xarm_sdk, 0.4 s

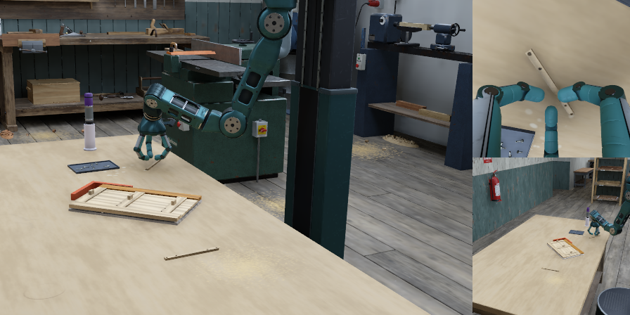R 390 -258 19, 2 0 -100, 18 98 1, 23, tips 0 -20 136, 17 10 136, -17 10 136. Base. Camera 1114 1729 593, -45 -85 -26, -89 46 3
arm.set_servo_cartesian([390.2, -258.1, 19.1, 179.7, 1.0, 169.6])
arm.set_gripper_position(129)
arm.move_thumb(0.0, -19.6, 136.5)
arm.move_index(16.6, 9.6, 136.0)
arm.move_middle(-17.2, 9.9, 136.2)
base.move(0.0, 0.0, 0.0)

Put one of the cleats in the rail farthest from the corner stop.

arm.set_servo_cartesian([387.2, -258.2, 0.3, 179.9, 0.2, 170.5])
arm.set_gripper_position(92)
arm.move_thumb(0.0, -15.4, 134.5)
arm.move_index(12.6, 7.6, 134.0)
arm.move_middle(-13.2, 7.9, 134.2)
